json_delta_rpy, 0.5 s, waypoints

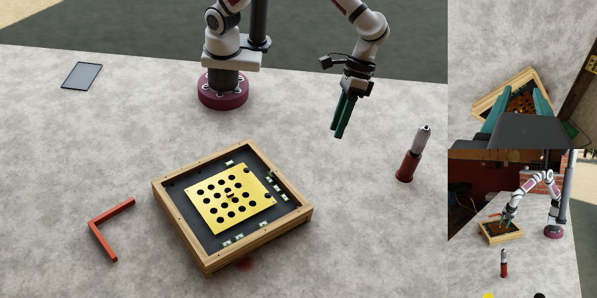R 345 328 218, 39 -16 -91, 92 11 37, 38. Camera 1135 170 966, -67 -10 -73, -15 99 0

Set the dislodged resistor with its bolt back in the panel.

{"arm": {"position": {"x": 23.6, "y": -135.7, "z": -23.5}, "rotation": {"roll": -21.6, "pitch": 9.9, "yaw": 23.1}, "grip": 0.44}}
